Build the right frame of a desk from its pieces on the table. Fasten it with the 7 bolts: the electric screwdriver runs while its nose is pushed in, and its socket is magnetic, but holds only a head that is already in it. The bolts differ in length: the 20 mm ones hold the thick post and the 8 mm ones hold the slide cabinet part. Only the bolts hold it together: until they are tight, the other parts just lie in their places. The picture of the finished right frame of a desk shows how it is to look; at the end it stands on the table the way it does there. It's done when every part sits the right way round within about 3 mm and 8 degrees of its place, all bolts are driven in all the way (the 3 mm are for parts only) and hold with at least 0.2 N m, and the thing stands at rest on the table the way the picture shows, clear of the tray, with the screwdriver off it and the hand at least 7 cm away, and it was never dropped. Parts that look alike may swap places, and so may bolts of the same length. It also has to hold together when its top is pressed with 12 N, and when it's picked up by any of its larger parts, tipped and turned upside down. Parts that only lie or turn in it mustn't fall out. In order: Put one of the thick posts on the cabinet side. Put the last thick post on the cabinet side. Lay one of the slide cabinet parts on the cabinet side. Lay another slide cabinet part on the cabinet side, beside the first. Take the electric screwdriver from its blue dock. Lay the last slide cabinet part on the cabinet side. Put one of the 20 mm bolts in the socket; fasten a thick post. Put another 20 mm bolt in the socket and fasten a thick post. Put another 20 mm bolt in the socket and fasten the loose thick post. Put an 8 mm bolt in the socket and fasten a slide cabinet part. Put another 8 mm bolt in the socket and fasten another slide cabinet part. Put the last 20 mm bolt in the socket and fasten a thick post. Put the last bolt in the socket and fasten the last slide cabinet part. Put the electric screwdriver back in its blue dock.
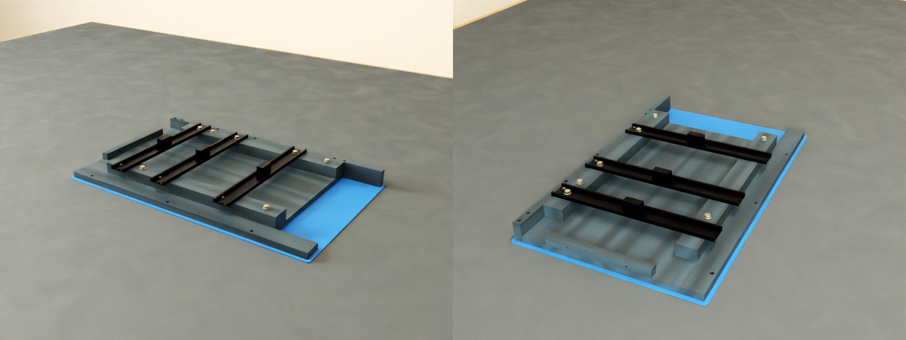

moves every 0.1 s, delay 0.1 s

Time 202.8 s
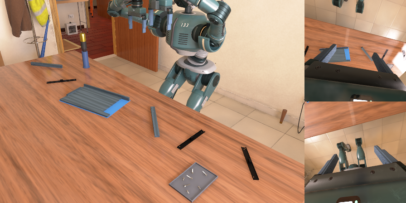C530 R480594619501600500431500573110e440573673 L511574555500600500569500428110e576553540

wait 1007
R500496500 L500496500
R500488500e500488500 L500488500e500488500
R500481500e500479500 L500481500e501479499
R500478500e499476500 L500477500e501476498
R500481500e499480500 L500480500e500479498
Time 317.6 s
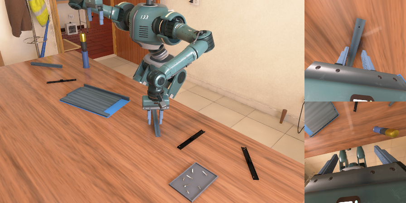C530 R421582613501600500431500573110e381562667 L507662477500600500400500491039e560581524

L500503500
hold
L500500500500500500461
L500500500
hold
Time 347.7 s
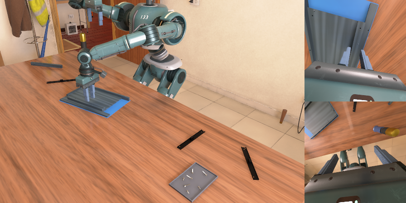C530 R420584613500600500438500579106e381560670 L428651514500600499452499412029e499575528

R488528489500532500460e503487515 L499483500
R484534486500540500460 L500489500
R482538485499544500460e498505503
R482540484499545500460
R483540484500546500460
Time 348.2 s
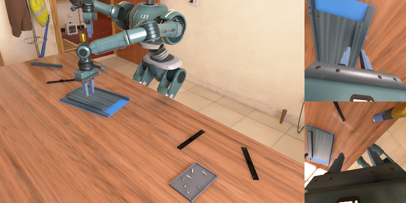C530 R411604605500600500508500600061e381559674 L428646514500600500452499412029e499573528

R484541483500546500500
R483541482500546501500
R483541483499546501500
R483541486499546500500
R479534492499543500500
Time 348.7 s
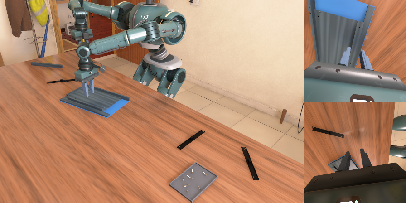C530 R402627597500600500583500556030e379568668 L428646514500600500452499412029e499573528

R474526499500540500500
R467519510500538500500
R462512519500535501500
R459507526500534501500
R458504528500532500500
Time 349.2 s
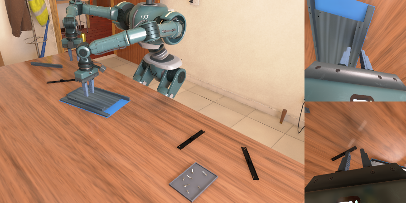C530 R383636604500600501599500488030e377573678 L428646514500600500452499412029e499573528

R457504527500531500500
R456504525500532500500e501501523
R456502525500532501500
R456500526500531501500
R455502528500532500500
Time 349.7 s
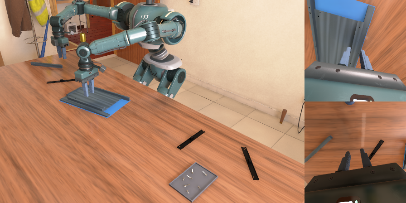C530 R359638619500600500575501434030e378575691 L428646514500600500452499412029e499573528

R456505529500532500500
R457506528500531501500
R457506528500531501500
R457505528500531500500
R457503528501531500500e499500497
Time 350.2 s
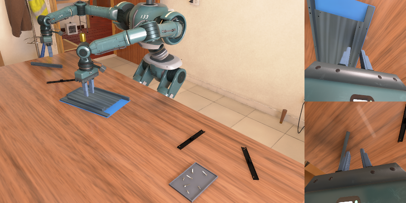C530 R335641636500600500523500403030e379578696 L428646514500600500452499412029e499573528

R462503525501529500500 Le500501500
R467504522500525501500e499502493
R477505515500517501500
R486500509500511501500
R494502505
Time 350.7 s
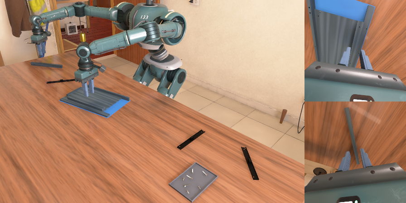C530 R320642646500600501482501402030e378579693 L428646514500600500452499412029e499573528

R498501501
R500500499500500500500
hold
hold
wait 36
R502502500
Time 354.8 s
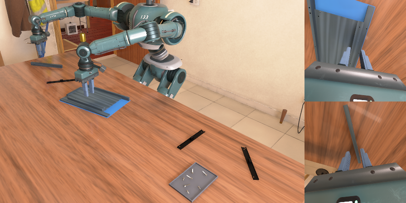C530 R320642647500600501481501402030e378579692 L428646514500600500452499412029e499573528

R506506500
R511514498
R516523496
R518528496
R518528496499500501500
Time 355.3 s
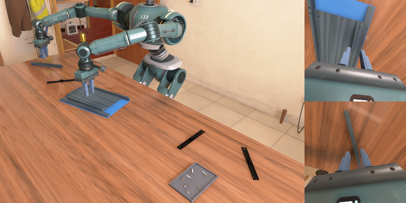C530 R327652645500600501481501402030e378582696 L428646514500600500452499412029e499573528

R514524497
R509519498
R505514500
R501509500500500500469
R499505500
